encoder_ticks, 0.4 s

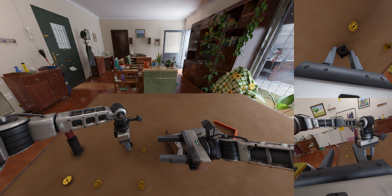R joints 79 65 -108 121 14 36 -129, 339 -54 205, 0 100 2, 100 0 -1, 58. L joints 78 30 -92 88 -96 77 -20, 477 94 44, 0 -12 -99, -98 -20 2, 40. Torso joints 353. Base. Head -1 27. Camera 132 -1 495, 89 -1 -46, -1 -100 0
2944,2786,821,3422,2212,2458,578,58,2941,2386,1007,3047,953,2923,1822,40,353,0,0,2048,2041,2361

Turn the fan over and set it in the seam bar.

2883,2758,837,3399,2223,2451,524,58,2850,2548,1136,3216,1090,2760,2036,34,354,0,0,2048,2041,2360
